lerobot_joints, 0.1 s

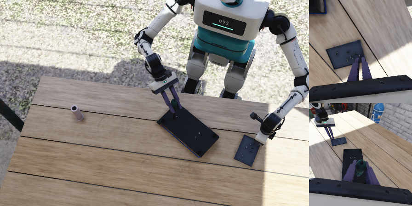R joints 43 29 -29 106 63 -81 -13, 549 -72 229, 39 61 -70, 84 -54 0, 31. L joints 36 46 -33 89 55 -100 101, 475 358 41, 0 0 -100, -98 19 0, 10. Torso joints 368. Base. Camera 1207 166 1661, -40 -22 -89, -41 91 -4
{"right_j1.pos": 43.1, "right_j2.pos": 28.8, "right_j3.pos": -28.9, "right_j4.pos": 105.7, "right_j5.pos": 63.4, "right_j6.pos": -81.4, "right_j7.pos": -12.7, "right_grip.pos": 24, "left_j1.pos": 35.9, "left_j2.pos": 45.8, "left_j3.pos": -33.3, "left_j4.pos": 89.5, "left_j5.pos": 55.2, "left_j6.pos": -99.9, "left_j7.pos": 101.3, "left_grip.pos": 8, "t1.pos": 368.2, "forward.pos": 0.0, "left.pos": 0.0, "turn_left.pos": 0.0}

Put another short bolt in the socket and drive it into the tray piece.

{"right_j1.pos": 43.2, "right_j2.pos": 28.8, "right_j3.pos": -28.8, "right_j4.pos": 105.7, "right_j5.pos": 63.5, "right_j6.pos": -81.4, "right_j7.pos": -12.7, "right_grip.pos": 16, "left_j1.pos": 35.2, "left_j2.pos": 45.5, "left_j3.pos": -33.7, "left_j4.pos": 88.9, "left_j5.pos": 54.2, "left_j6.pos": -98.5, "left_j7.pos": 100.7, "left_grip.pos": 8, "t1.pos": 368.3, "forward.pos": 0.0, "left.pos": 0.0, "turn_left.pos": 0.0}
